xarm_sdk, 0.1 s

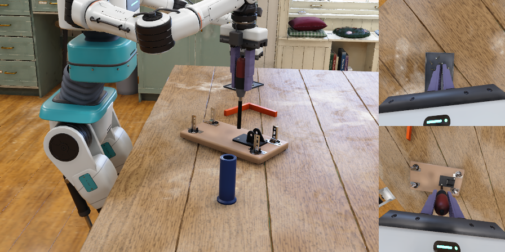R 500 -231 199, 1 2 -100, 82 -58 0, 33. L 536 423 22, 13 23 -96, 86 -50 0, 7. Base. Camera 485 -1640 619, -9 93 -36, 100 10 1
right.set_servo_cartesian([499.6, -231.2, 199.3, -179.8, -1.5, 54.9])
right.set_gripper_position(218)
left.set_servo_cartesian([535.8, 423.3, 21.7, -179.7, -15.3, 59.7])
left.set_gripper_position(47)
base.move(0.0, 0.0, 0.0)

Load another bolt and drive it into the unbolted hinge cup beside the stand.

right.set_servo_cartesian([499.5, -231.0, 199.9, -179.8, -1.5, 54.9])
right.set_gripper_position(0)
left.set_servo_cartesian([535.9, 423.0, 19.4, -179.7, -15.3, 59.7])
left.set_gripper_position(57)
base.move(-0.2, 0.0, 0.0)
